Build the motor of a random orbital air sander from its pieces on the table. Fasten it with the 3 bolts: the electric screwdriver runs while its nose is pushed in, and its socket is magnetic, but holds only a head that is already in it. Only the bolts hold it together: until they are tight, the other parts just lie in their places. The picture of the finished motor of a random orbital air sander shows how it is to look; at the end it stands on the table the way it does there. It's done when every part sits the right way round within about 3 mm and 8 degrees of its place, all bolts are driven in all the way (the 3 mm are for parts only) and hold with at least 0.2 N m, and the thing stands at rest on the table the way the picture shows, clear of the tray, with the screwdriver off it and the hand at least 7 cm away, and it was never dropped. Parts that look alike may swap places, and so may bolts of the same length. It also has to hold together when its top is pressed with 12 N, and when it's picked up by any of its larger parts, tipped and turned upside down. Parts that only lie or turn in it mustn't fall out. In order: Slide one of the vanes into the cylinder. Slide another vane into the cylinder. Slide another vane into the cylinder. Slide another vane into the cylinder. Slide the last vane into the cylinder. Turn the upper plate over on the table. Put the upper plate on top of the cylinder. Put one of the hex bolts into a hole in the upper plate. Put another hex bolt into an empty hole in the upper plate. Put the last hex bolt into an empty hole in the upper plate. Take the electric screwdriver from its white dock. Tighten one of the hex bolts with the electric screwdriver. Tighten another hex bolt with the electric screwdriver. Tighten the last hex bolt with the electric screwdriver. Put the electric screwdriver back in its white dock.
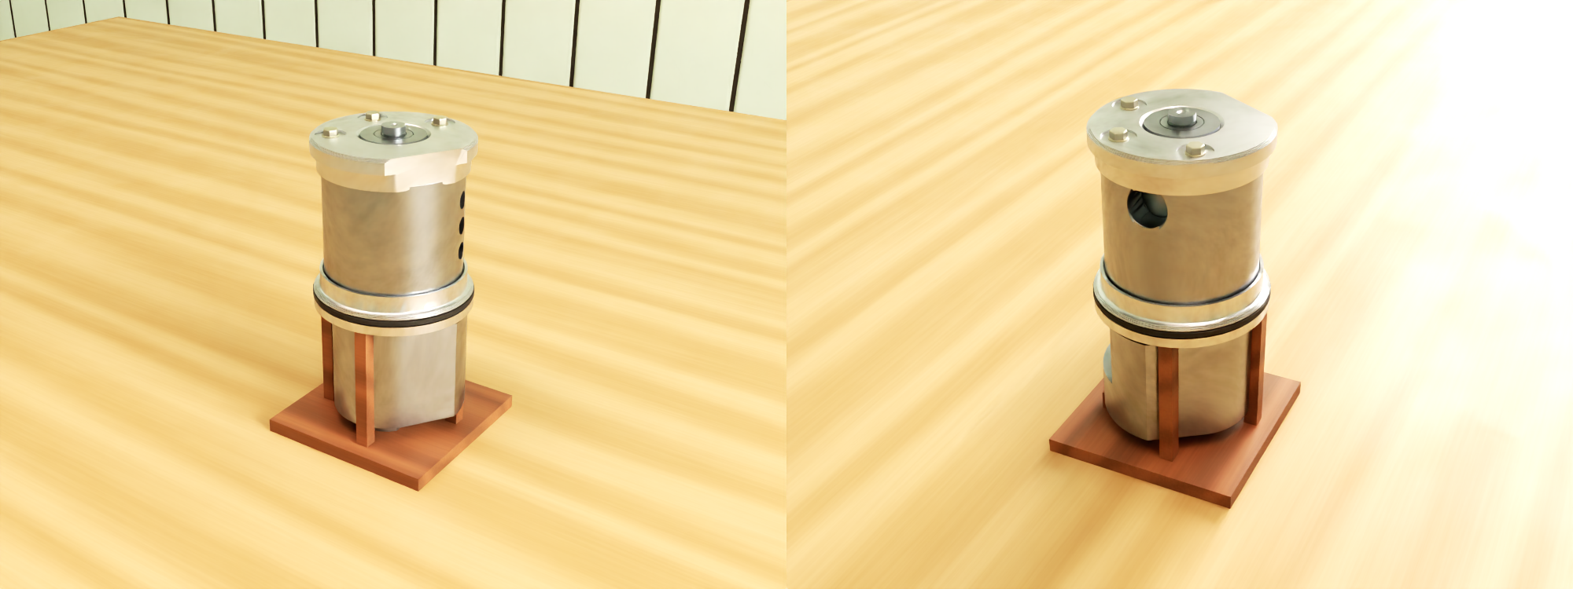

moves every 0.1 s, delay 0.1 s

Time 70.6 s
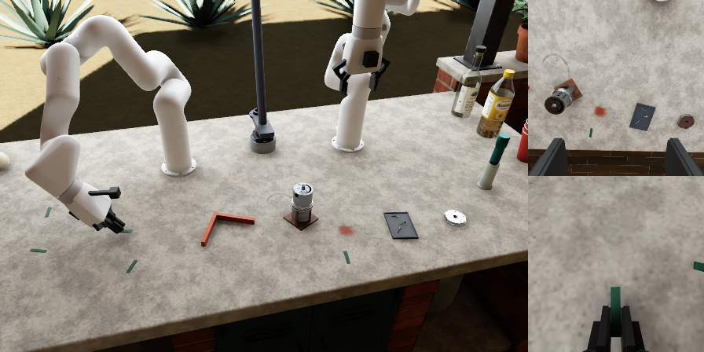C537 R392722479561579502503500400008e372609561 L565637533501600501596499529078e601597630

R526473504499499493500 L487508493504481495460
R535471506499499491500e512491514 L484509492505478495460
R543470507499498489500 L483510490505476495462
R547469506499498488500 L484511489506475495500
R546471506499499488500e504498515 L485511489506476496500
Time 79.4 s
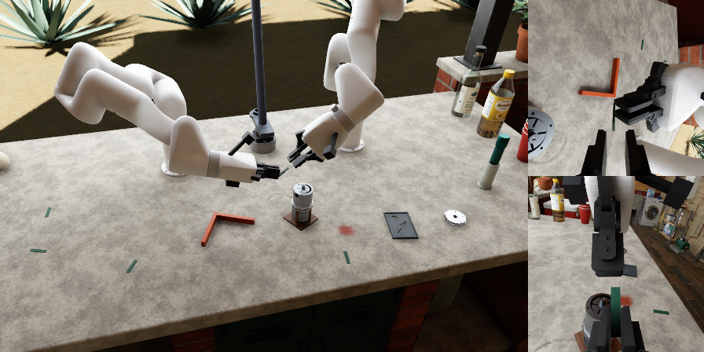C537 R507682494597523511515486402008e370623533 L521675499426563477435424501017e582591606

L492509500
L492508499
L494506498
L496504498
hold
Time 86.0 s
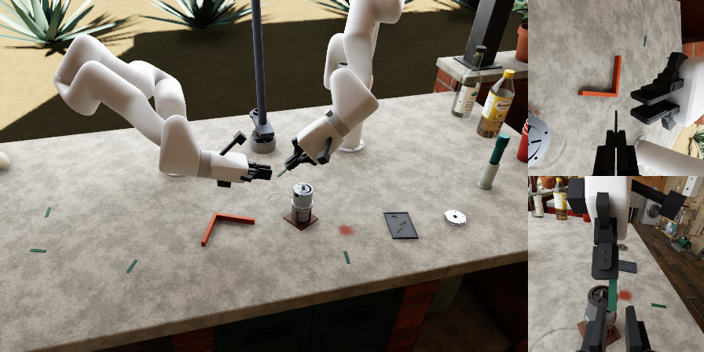C537 R499681491596525514518486403016e369619539 L518678499427565480433425503001e580591602

R455513475500487508500 L515500499501518492500
R454515473500485509500 L515500500501522489500
R455515473499484509500 L515502500501523488500
R455514472498485510500 L515502500500524487500
R454514472497484510500e510507474 L514504501499524487500
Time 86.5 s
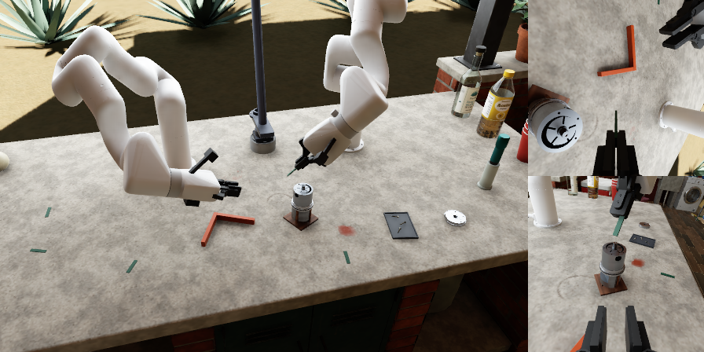C537 R477688479586538534541489409016e376612539 L526678498436577504426438526001e578592595

R454515472497484510500 L513503502498524487500
R454516472497484510500 L512503502497524487500
R454517472496484510500e506519470 L510502502496524488500
R455516474496483509500 L509502503495524488500
R455514476495483509500 L509503504495523488500
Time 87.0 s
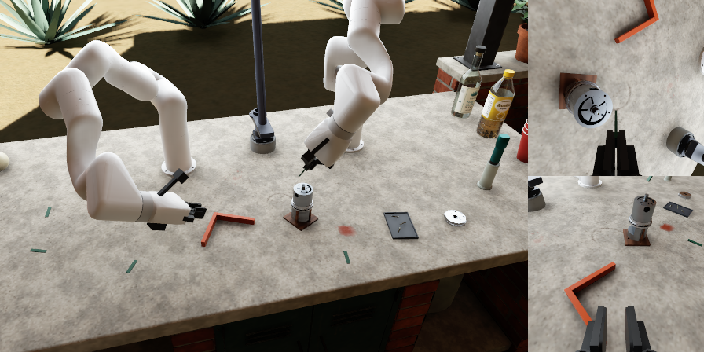C537 R453695464566554552565492425016e379619526 L532679500461590522433456560001e575594587

R455515475495484509500e510520473 L508503504494522489500
R456516472494484508500 L509505504493521490500
R455518473494483508500 L508506504493519491500
R453517475493483508500e515520476 L507507503494515493500
R455516475492483507500 L504507502497509496500
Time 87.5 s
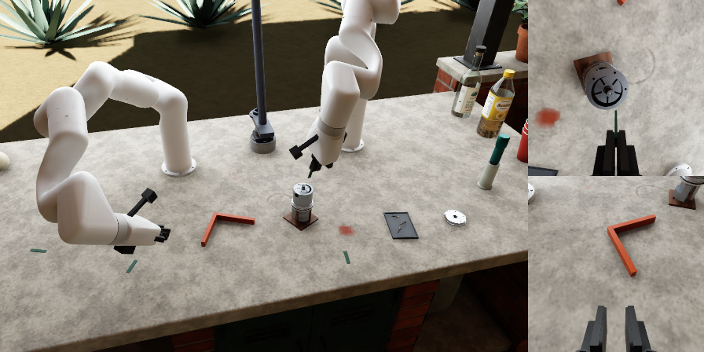C537 R430703451542567561584496446016e383630513 L537682501486597521454475585001e573594587

R457517475492483507500 L503507501498504498500
R459519477493485506500 L500505501
R464517479493487505500
R472518484495490504500e510511490
R482519490496492503500
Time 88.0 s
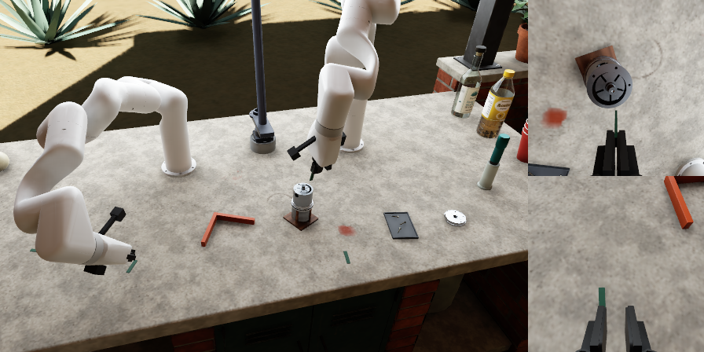C537 R409711440520578559595498469016e389639504 L538684502490598519458478588001e573594588

R491517495498495502500
R496511498
R501506499
hold
hold
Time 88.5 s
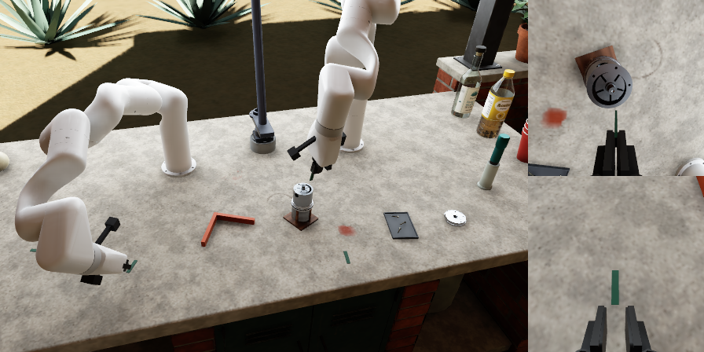C537 R406718438515580558597500475016e391643502 L538684502490598519458478588001e573594588

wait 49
L500501500
L499503499
L498506499
L497507499501501500500
L497506499
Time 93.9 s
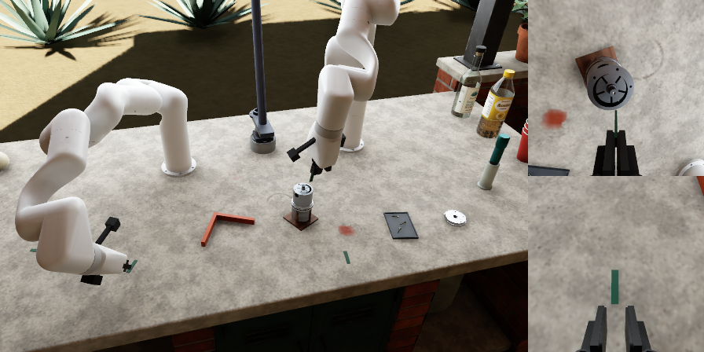C537 R406718438515580558597500475016e391643502 L537686502490598519458478588001e573594588

L497505499
L497505498
L497505499
L498505499
L499503500
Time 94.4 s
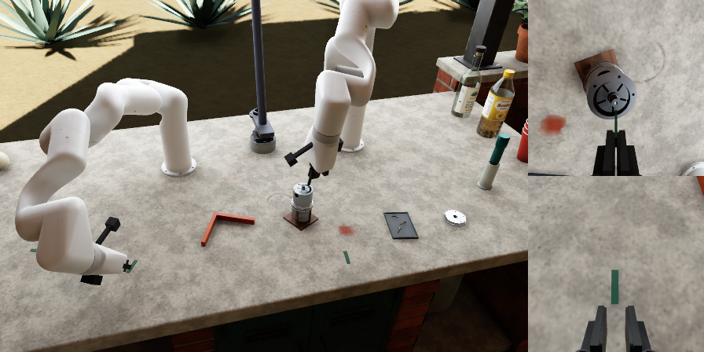C537 R406718438515580558597500475016e391643502 L536689501490597521459477588001e571595586

L500503500
L500503500
hold
hold
L500501500
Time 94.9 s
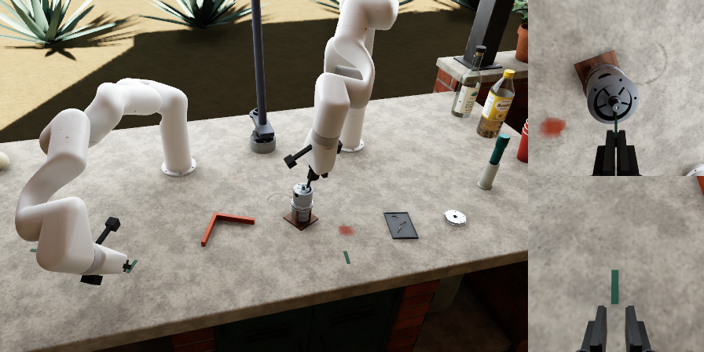C537 R406718438515580558597500475016e391643502 L536690501490597520459477588001e571595585

L501501500
L501501499
L502501498
L502501498499500499500
L501501499497500498500
L500500501496500498500
L499500502495500498500
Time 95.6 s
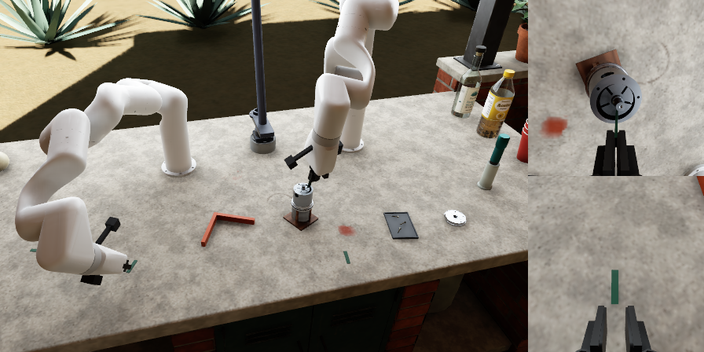C537 R406718438515580558597500475016e391643502 L536690501491598519459479589001e571595585

L499500502494500498500
L498501502494500497500
L499500502494500497500
L499500502494500497500
L499501503494500498500
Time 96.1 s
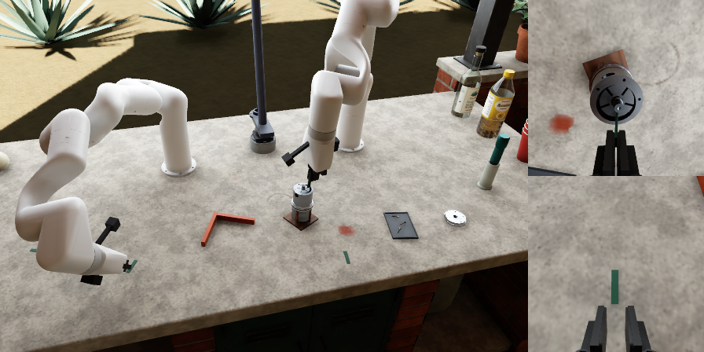C537 R406718438515580558597500475016e391643502 L535691502495599510458489590001e573594590

L498501503494500498500
L498501502495500498500
L498501502496500498500
L500503502
L500504501
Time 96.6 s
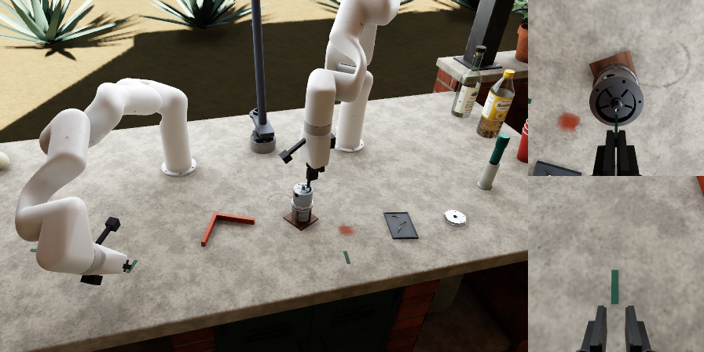C537 R406718438515580558597500475016e391643502 L535691503499600501458499591001e574592594

hold
hold
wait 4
L500501500
L501504499502500500500
L501508499
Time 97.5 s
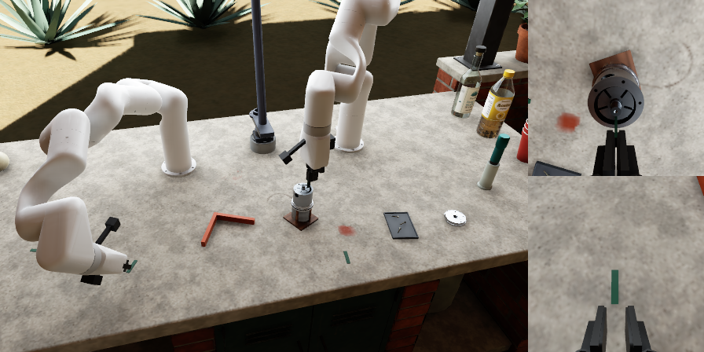C537 R406718438515580558597500475016e391643502 L535692503499600500458500591001e574592595

L501512499
L500512500
L501511501499500500500
L501507501498500500500
L500503500
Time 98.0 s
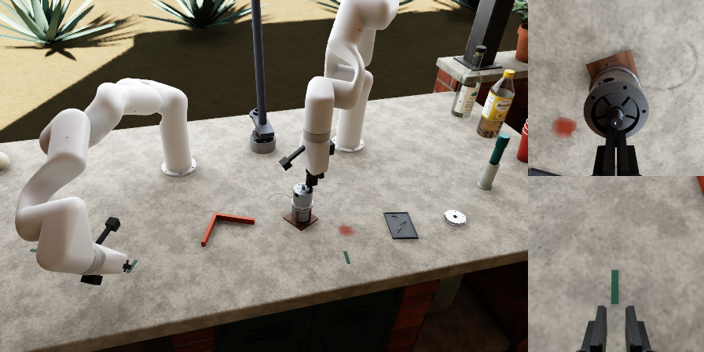C537 R406718438515580558597500475016e391643502 L535697503500600501458499591001e573593592

L499501500499500500514
L500501500500500500511
hold
hold
hold
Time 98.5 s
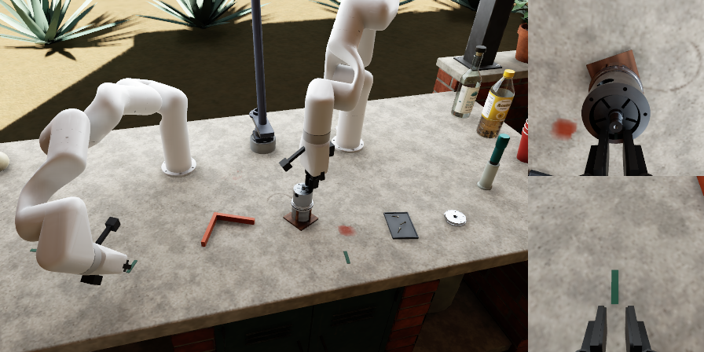C537 R406718438515580558597500475016e391643502 L535698503500600500458500591017e573593592

hold
L500498500
L500496500
L500491500
L500486500
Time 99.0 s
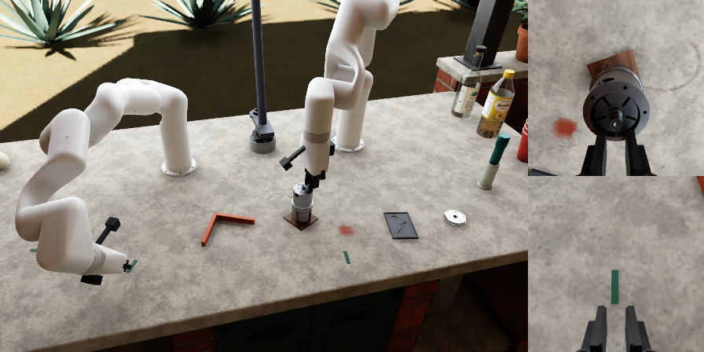C537 R406718438515580558597500475016e391643502 L535697503499600500458500591017e573593593

L500483500
L500482500
L500484500
L499489500
L500495500
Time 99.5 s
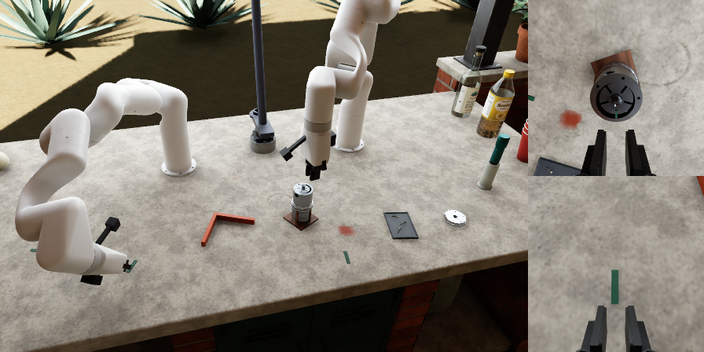C537 R406718438515580558597500475016e391643502 L535689503499600499458500591017e575592596

hold
hold
L500500500
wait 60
R500501500
R500504504
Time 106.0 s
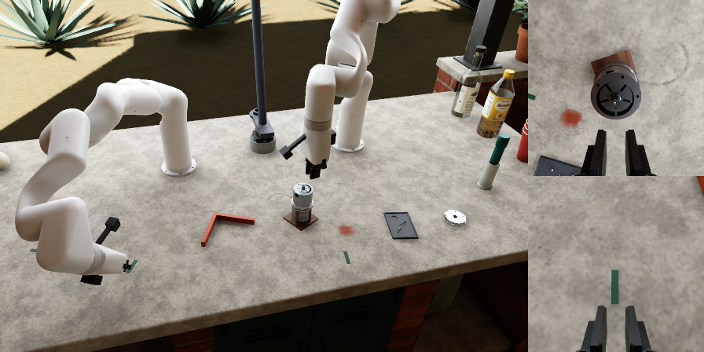C537 R406718438515580558597500475016e391643502 L535688503499600500458500591017e575592596

R501508508
R502512513
R503514516
R503514515500501500500
R502512511
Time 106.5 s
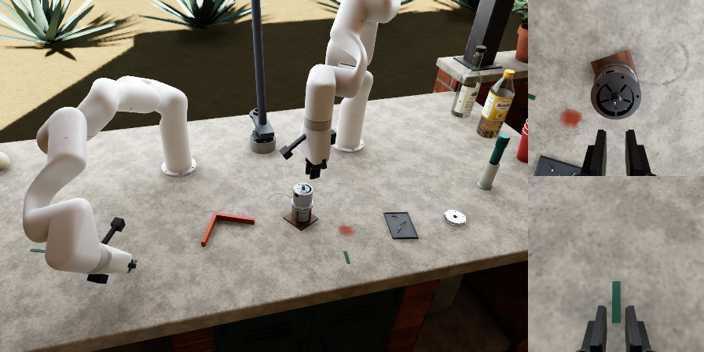C537 R407723444515580559597500475016e387640505 L535688503499600500458500591017e575592596

R502510507
R501507503
R500504500
R500503499
R500503499
